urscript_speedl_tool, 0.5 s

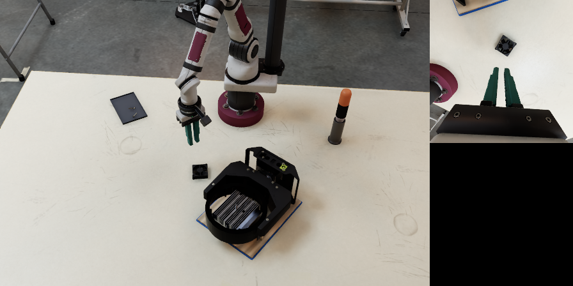R -74 1149 1080, 3 100 2, -85 4 -52, 12. Camera 1267, 0 73 68, 100 0 0

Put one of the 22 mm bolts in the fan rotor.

speedl(in_tool([-0.214, 0.046, 0.047, 0.01, 0.02, -0.61]), a=5)
rq_move(216)
